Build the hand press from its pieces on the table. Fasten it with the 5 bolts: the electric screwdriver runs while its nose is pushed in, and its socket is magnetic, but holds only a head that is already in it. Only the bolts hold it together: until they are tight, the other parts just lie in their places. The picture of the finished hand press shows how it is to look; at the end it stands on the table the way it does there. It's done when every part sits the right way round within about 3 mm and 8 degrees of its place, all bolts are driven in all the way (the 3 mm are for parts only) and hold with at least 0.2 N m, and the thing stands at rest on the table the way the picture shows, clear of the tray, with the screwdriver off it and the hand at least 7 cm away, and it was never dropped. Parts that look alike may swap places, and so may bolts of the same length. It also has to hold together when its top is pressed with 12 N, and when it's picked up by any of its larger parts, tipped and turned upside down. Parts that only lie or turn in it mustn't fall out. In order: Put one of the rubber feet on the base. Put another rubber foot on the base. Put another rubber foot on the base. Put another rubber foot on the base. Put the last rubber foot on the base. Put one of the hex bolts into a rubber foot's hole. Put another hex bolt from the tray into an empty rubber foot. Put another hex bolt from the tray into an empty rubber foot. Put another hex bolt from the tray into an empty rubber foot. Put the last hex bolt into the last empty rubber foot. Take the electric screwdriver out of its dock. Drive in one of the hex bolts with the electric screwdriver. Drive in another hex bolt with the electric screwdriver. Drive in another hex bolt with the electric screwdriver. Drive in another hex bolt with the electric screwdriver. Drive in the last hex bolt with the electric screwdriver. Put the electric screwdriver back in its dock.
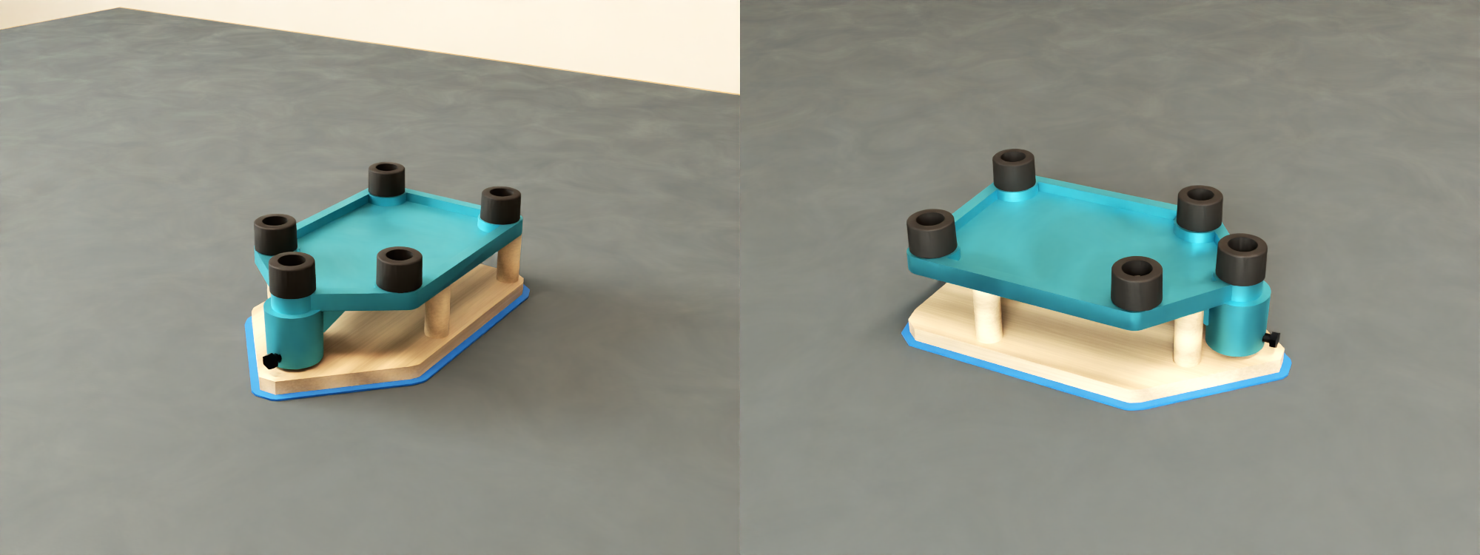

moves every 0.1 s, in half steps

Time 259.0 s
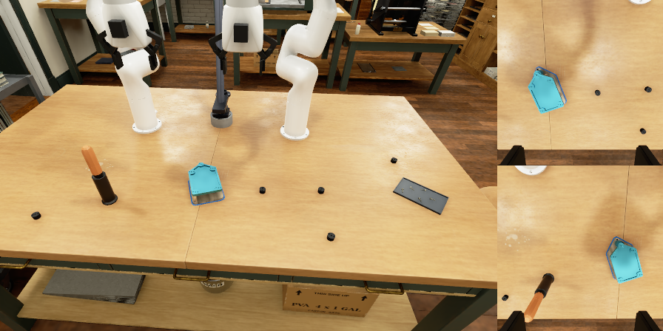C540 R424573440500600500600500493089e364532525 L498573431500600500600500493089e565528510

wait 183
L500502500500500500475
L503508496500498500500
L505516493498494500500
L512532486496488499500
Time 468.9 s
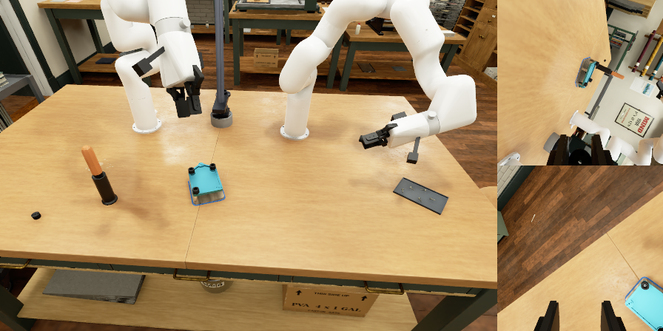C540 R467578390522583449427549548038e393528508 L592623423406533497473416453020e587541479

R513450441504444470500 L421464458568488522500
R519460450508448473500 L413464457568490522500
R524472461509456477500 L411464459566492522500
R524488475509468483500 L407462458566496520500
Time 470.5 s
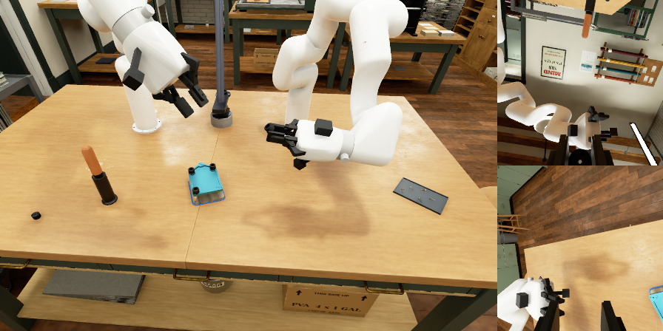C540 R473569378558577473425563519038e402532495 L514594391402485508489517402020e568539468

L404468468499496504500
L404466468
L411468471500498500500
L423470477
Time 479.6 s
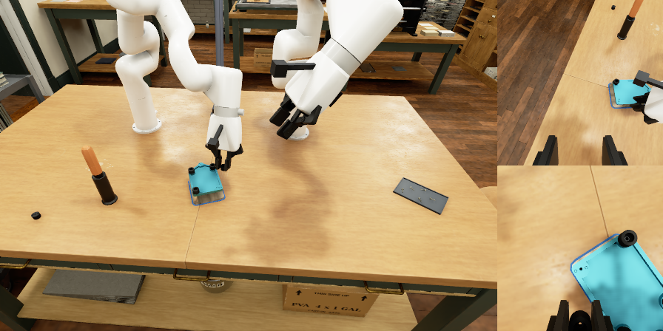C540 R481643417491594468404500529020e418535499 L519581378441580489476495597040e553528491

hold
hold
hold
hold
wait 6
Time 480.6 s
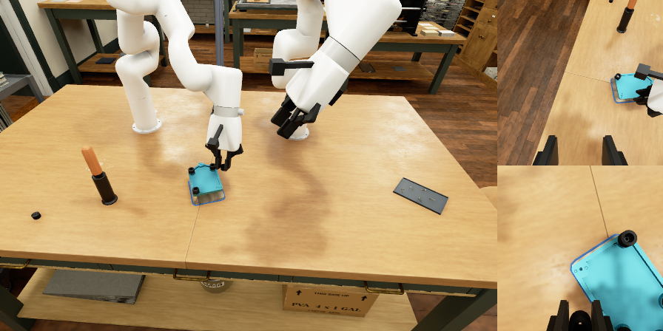C540 R481642417491594468404500529020e418535499 L519581378444582489481500598040e553528491

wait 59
R499500494
R498500488
R491502476
R489506466
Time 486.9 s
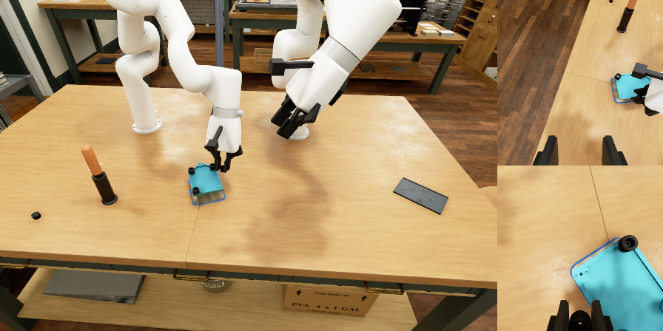C540 R481643415491594468404500529020e418536498 L519581378444582489481500598040e553528491

R486512460
R487518462
R491522468
R493524477
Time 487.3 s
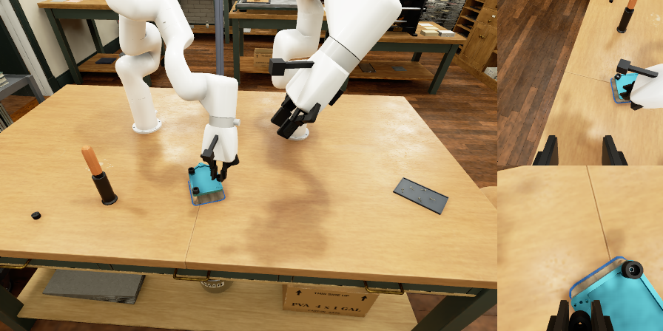C540 R478646407491594468404500529020e421538494 L519581378444582489481500598040e553528491

R496524487
R501520496
R500516500
R498514502
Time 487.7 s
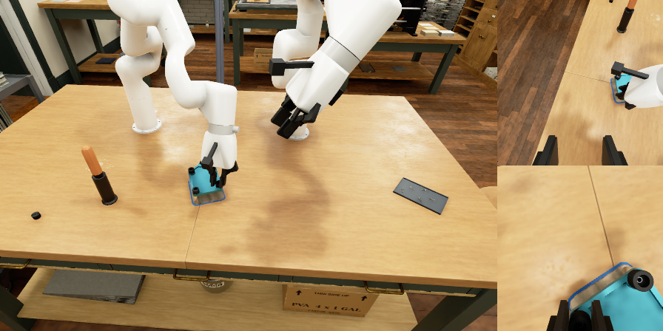C540 R478650406491594468404500529020e423540492 L519581378444582489481500598040e553528491

R498510500
R498508502
hold
R498504502
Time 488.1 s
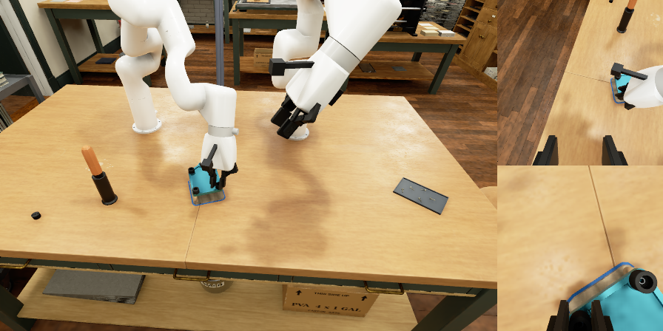C540 R477652406491594467404501529020e423540492 L519581378444582489481500598040e553528491

hold
hold
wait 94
R498500502500500502514
R498500502500500502513
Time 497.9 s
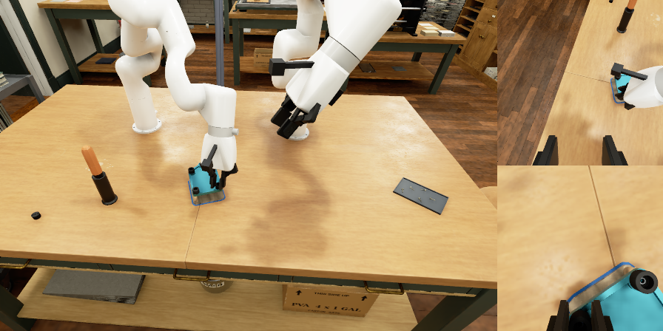C540 R477652406491594467404501529020e423540492 L519581378444582489481500598040e553528491

hold
hold
R504498499
hold
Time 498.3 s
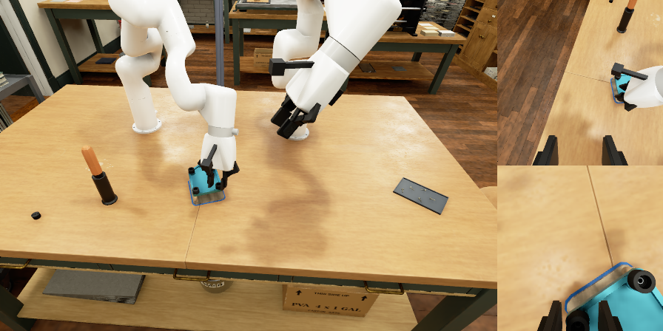C540 R477652406490594467404500529033e423540492 L519581378444582489481500598040e553528491

R500500500500500500531
R498496500
R494488497502498500500
R485476490502494498500
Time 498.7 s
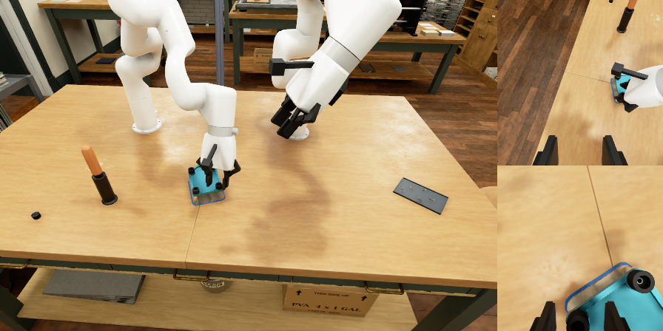C540 R477651406490594468404500528049e423540492 L519581378444582489481500598040e553528491

R471468480504488499500
R452464471506480499500
R439460461508472499500
R422462450508466499500
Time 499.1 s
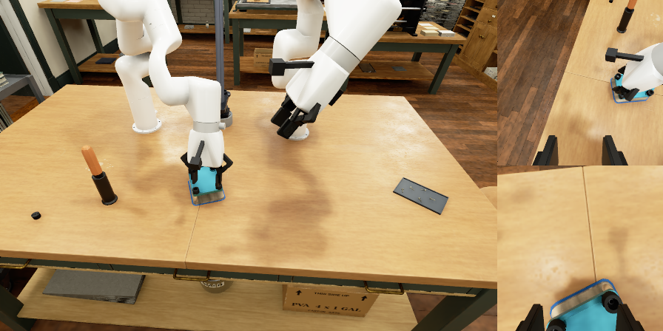C540 R468644400495595470401500515064e415537491 L519581378444582489481500598040e553528491

R414474451510462497500
R406484452512462500500
R403486447510460499500
R404492450512458502500
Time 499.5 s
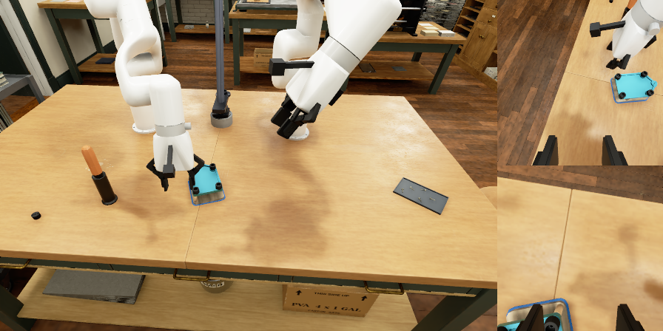C540 R449639390503597477401500487064e406535488 L519581378444582489481500598040e553528491

R402494451512458502500
R401496455512458502500
R397500459512458504500
R400504463509456505500
